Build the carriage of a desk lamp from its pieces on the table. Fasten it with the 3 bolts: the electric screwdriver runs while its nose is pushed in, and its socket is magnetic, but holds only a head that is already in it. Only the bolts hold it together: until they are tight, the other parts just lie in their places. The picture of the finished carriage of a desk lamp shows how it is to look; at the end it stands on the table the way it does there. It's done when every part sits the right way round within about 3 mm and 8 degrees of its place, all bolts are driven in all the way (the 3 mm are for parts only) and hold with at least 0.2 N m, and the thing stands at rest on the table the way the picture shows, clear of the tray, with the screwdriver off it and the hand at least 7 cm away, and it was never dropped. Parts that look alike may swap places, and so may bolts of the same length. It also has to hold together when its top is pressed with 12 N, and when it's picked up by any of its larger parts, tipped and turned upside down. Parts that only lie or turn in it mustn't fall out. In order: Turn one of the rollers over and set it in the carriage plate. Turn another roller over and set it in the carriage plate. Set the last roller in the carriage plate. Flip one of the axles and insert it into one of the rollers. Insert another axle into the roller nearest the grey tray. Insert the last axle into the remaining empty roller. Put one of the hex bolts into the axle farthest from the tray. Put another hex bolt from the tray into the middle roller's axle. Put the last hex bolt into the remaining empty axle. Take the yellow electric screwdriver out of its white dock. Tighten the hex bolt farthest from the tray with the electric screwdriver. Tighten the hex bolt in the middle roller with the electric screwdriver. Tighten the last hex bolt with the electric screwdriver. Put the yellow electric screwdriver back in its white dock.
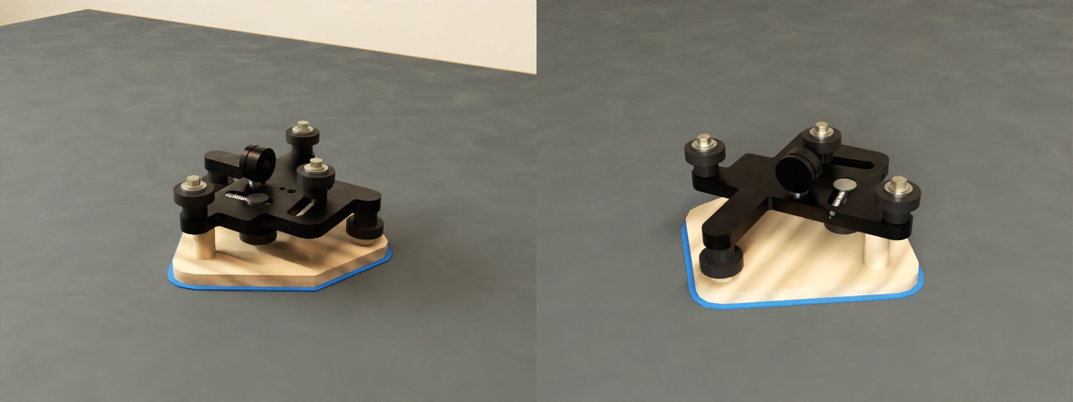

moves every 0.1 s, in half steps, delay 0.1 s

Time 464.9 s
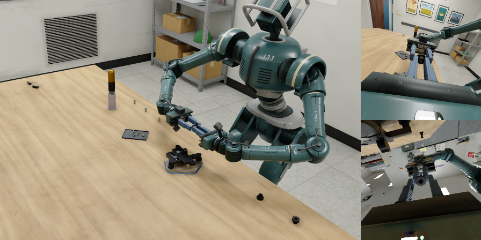C528 R531701602562500422578499562038e504684718 L531701601437501578578499563016e640691555

R500500500
hold
hold
hold
hold
R500500500500500500504
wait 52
L500500500500500500518
hold
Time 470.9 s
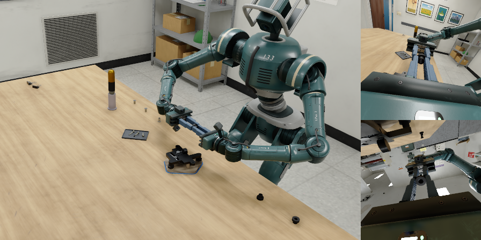C528 R531701602562500422578499562026e504684718 L531701601437501578578499563016e640691555

hold
hold
hold
R498500501 L502500496496500498500
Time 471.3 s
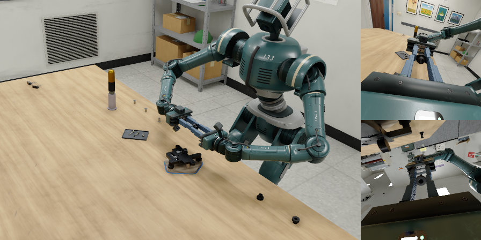C528 R531701602562500422578499562026e504684718 L531701601437501578578499563034e640691555

R496500505 L508500490491500494500
R493502507502500503500 L515500483486500490500
R491504508506500506500 L523502476480500484500
R488506507514500510500 L531508466476500480500
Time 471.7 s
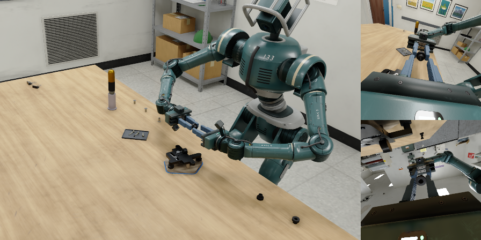C528 R530701603562502422578500562026e504684718 L533701598437510577578500563034e641688552

R487508506520500516500 L539512457472500478500
R488512503525500522500 L550516452471500476500
R487514501529500524500e472432489 L555520449471500476500
R487514501532500525500 L559524447471502476500
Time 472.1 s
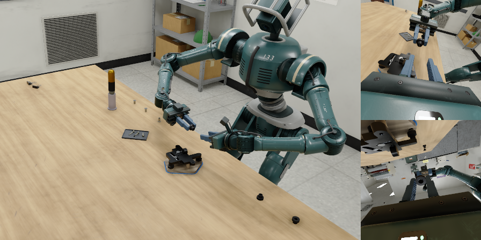C528 R527703604561521424578500562026e500676719 L542704589441535572577500563034e647675546

R487514501532500525500 L558524445470502474505
R487516501532500525500 L558524445470500474500
R487516501530500526500 L557524443471500476500
R487516501530500526500 L555524444471500476497
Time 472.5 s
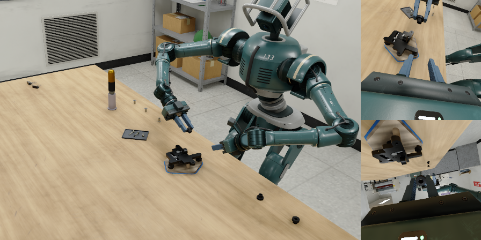C528 R524707604555548432578499562026e495661715 L554709577450560562577500563039e655665544

R488514500532500525500 L556524446470500474500
R487514501533500526500e496424448 L558524445470500474500
R487514501531498528500 L558524445471502476500
R487514501530500526500 L558526445471502476500
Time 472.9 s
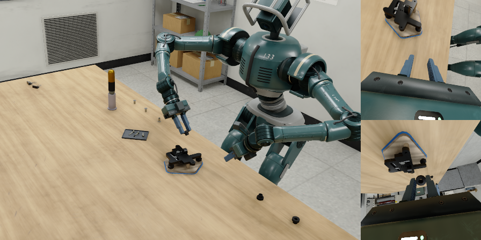C528 R521710605544572446578500562026e493647706 L566713566462580547577500563036e660658544

R487518501532500525500 L556528446471500476500
R486514500530500526500e519440436 L556524446470500474504
R487512501531500528500 L556522446470500474500e512496500
R487512501533500526500 L557522443471500476500
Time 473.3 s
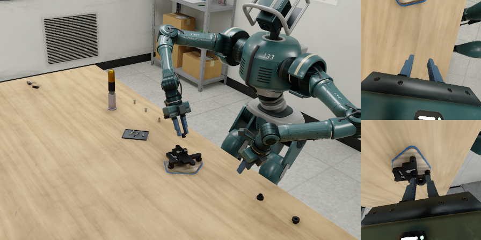C528 R519713605529589464578500562026e495634694 L578719554478593528578500563036e664656544

R486512500532500525500 L555520444471500476500
R487516501530500526500 L554530450473500476505
R488516500528500525500 L545532455476500480500
R491518501525500522500e523498446 L535530466482500486497
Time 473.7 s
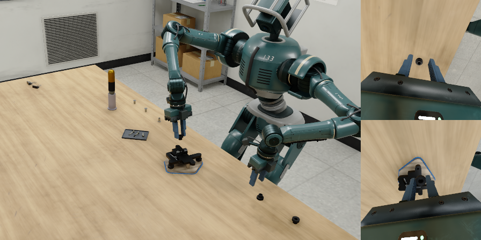C528 R516716605511598485578500562026e501626680 L589724543494599508577499563041e666654544

R491520501521500518500e516516457 L524526478486500490500
R494522501515500512500 L511520488
R497522499509500506500 L505518497498500497500
R500514500504500502500
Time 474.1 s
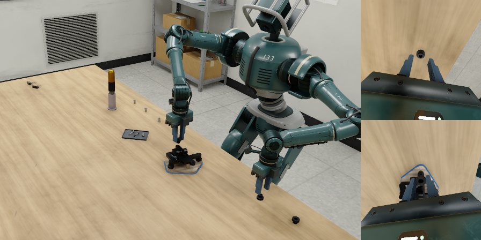C528 R514720605500600499578500562026e505627670 L593729539500600500577500563038e666655544

R500512500
R500506500
hold
hold
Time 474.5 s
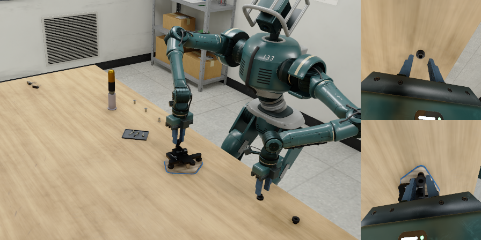C528 R514722605500600500578500562026e506629669 L593730539501600500577500563038e665655544

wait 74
R498504501
R499508503
R499510503
R499508503
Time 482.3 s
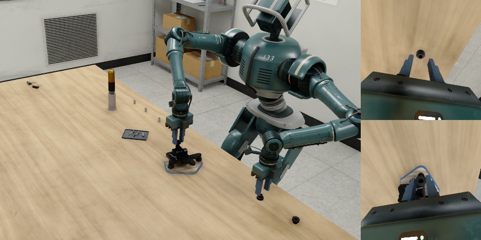C528 R514723606500600500578500562026e505629669 L593730539501600500577499563038e665655544

R500508500
R500508500
R500506500
R500500500
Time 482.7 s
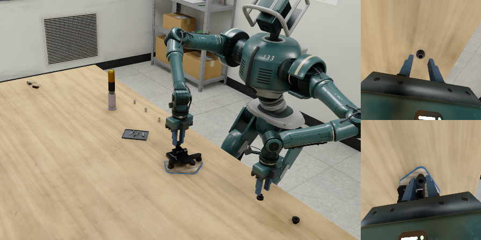C528 R514725606500600500578500562026e505630669 L593730539501600500577500563038e665655544

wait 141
R500500500500500500515
R500500500500500500514
hold
hold
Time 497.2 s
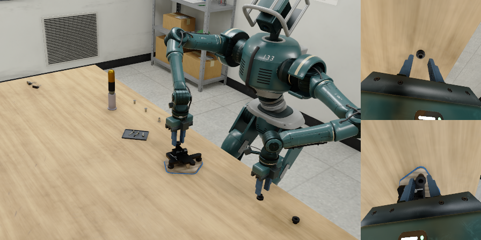C528 R514725606500600500578500562036e505630669 L593730539501600500577500563038e665655544

hold
R500498500 L500504500
R500494500 L498510501
R500486500 L497516502
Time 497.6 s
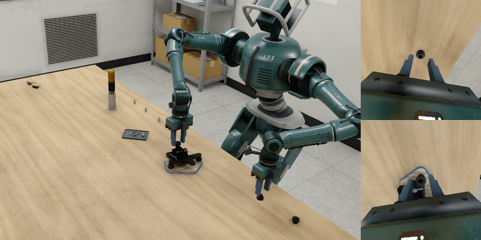C528 R514724606500600500578500562040e505630669 L593730539501600500577499563038e665655544

R500480500 L496518500
R500474500 L497518499
R500474500 L500516500
R500478500 L501512502
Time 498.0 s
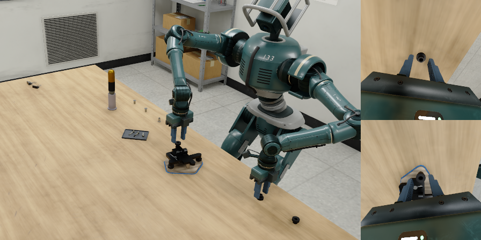C528 R514720606499600500578500562040e505628670 L593734539501600500577499563038e664657544

R500484500 L500508500
hold
R500498500
hold
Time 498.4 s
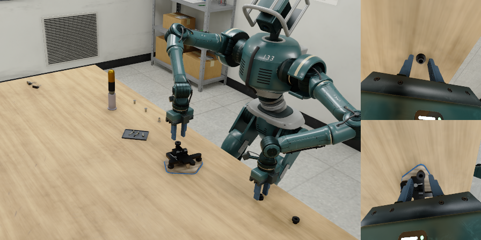C528 R514717606500600500578500562040e505626671 L593735539501600500577499563038e664657544

L500500500500500500471
hold
hold
hold
hold
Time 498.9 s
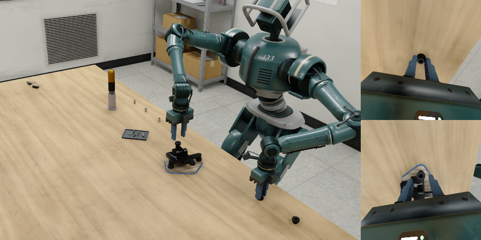C528 R514717606500600500578500562040e505626671 L593735539501600500577499563017e664657544

hold
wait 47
L500498500501500502500
R500498500496500498500 L500492500505500504500
R501496502491500494500 L498486501509500506500
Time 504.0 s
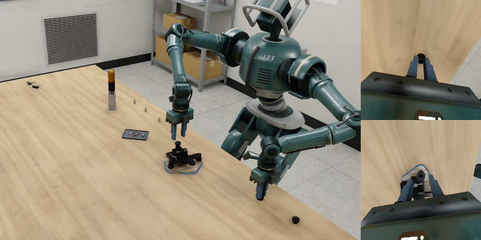C528 R514717606500600500578500562040e505626671 L593735539500600500577500563016e664657544

R502492503485500488500 L496476505515500512500
R503490505479500482500 L490470511520500516500
R506490506475500478500 L479464520525500522500
R508488505472500478500 L466464533529500524500
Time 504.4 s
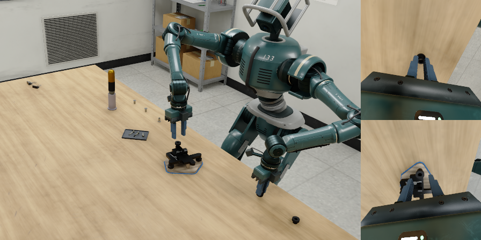C528 R514716606508599490578500562040e501627678 L592731540492599510577499563016e667656545

R506488506471500476500 L455468545530500526500
R506486506470500474504 L444470554529500524500
R506486506470500474500 L438472560532500525500
R506488506471500476500 L437472561532500525500
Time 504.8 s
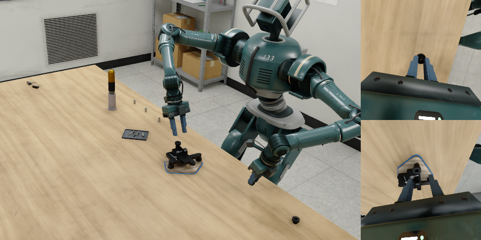C528 R516713607524592470578500562041e496633692 L583724549475592530577500563015e668656545

R508488505471500476497 L438474560530500526500
R508488505470500474500 L439474562530500526500
R509488506470500474500 L438472560530500526500e476516496
R509488506470500474500 L438472560530500526500
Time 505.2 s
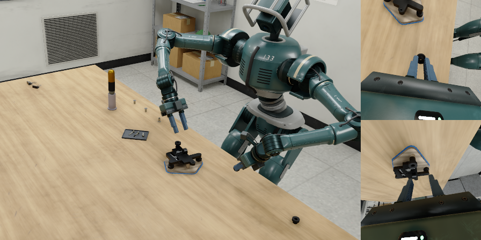C528 R517710608539578451578500562041e493643706 L570718561460577550578499563015e664659545

R508486505470500474500 L437472561530500526500
R506486506471500476500 L438474563532500525500
R506486506471500476500 L438472560531500523500
R506488506471500476505 L438472560529500524500
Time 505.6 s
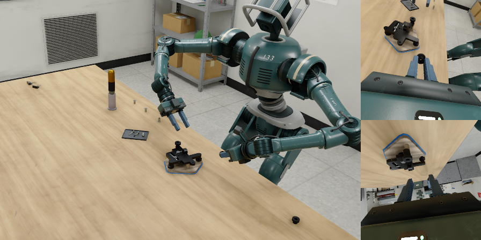C528 R519707609551557436578500562041e494655717 L557713574448556565578499563015e658665544

R506488506470500474500 L439474562530500526500
R508486505468500475500 L439474562530498526500
R508488505469500477500e518550517 L440472559529498524500e457552518
R509488504471500476500 L442472558529500524500
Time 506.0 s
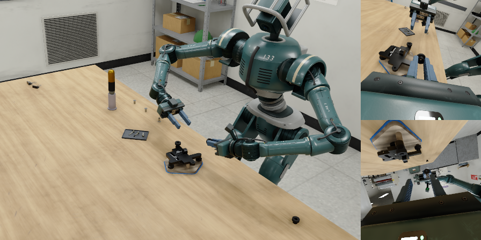C528 R520704611559532426578499562046e498667723 L544707587441530575578499563015e650675546

R512488500473500476500 L447476552525500522500
R516490495476500480503 L458480543522500519500
R514492489482500486500 L471484530516500514500
R515494486487500491496 L481492519511500507500
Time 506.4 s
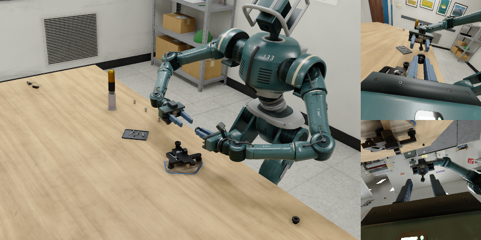C528 R523702611562507422578499562048e501677724 L533702598438506578578500562015e641686552

R515496486495500496500
R511500488499500498500 L497500502
R507500493
hold
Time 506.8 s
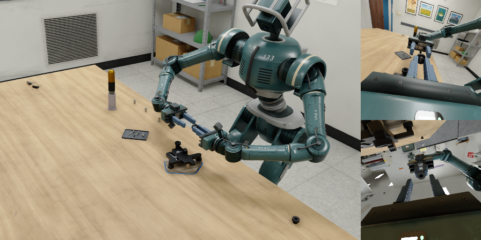C528 R525701608562500422578499562044e503681722 L531701601438500578578499562015e639689554

hold
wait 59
R502500499
R504500495
R508500490500500500497
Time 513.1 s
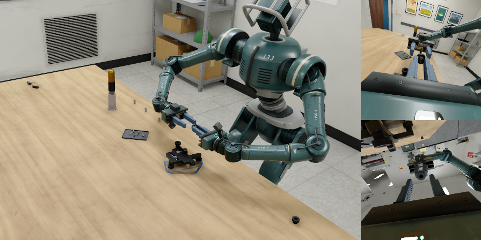C528 R526701607562500422578499562044e503681722 L531701601438500578578499562015e639689554

R513500483500500500507
R518500479500500500505
R518500479
R514500484
